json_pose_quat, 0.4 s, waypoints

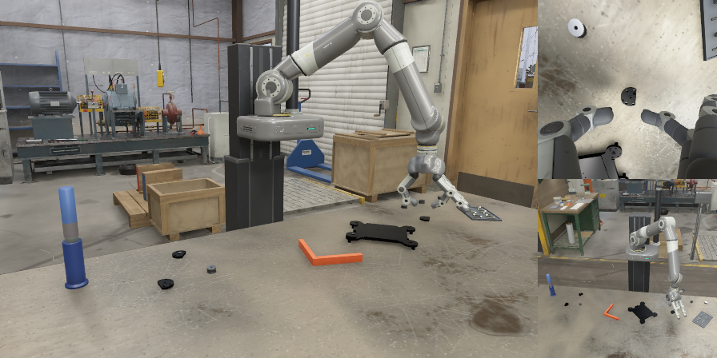R 506 317 51, 4 2 -100, 86 52 5, 41, tips 0 -33 158, 30 122 159, 0 31 160, -30 125 157. Base. Camera 1325 -763 426, -84 49 -22, 50 86 0
{"arm": {"position": [0.506, 0.317, 0.051], "rotation": [0.014, 0.491, 0.871, 0.018], "gripper": 0.041, "thumb": [0.000, -0.033, 0.158], "index": [0.030, 0.122, 0.159], "middle": [0.000, 0.031, 0.160], "ring": [-0.030, 0.125, 0.157]}, "base": [0.000, 0.000, 0.000]}

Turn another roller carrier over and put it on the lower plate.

{"arm": {"position": [0.506, 0.326, 0.009], "rotation": [0.012, 0.487, 0.873, 0.019], "index": [0.030, 0.125, 0.156]}}
